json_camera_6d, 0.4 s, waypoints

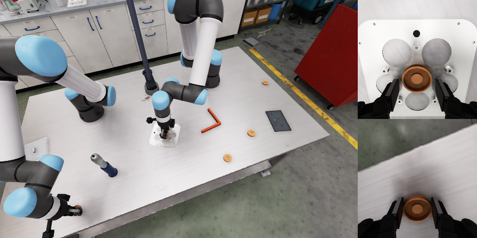R -466 411 714, 3 58 81, -100 -1 5, 42. L -73 75 934, 3 58 81, 18 -80 57, 55. Camera 829, -4 -58 -81
{"right": {"position": [-0.466, 0.411, 0.714], "rotation": [-0.035, 0.812, -0.583, -0.999, -0.008, 0.049], "gripper": 0.042}, "left": {"position": [-0.073, 0.075, 0.934], "rotation": [-0.983, -0.133, 0.130, 0.184, -0.803, 0.567], "gripper": 0.055}}

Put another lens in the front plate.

{"right": {"position": [-0.449, 0.391, 0.687], "rotation": [-0.044, 0.810, -0.585, -0.998, -0.015, 0.054], "gripper": 0.030}, "left": {"position": [-0.057, 0.058, 0.909], "rotation": [-0.981, -0.140, 0.135, 0.192, -0.801, 0.567], "gripper": 0.055}}
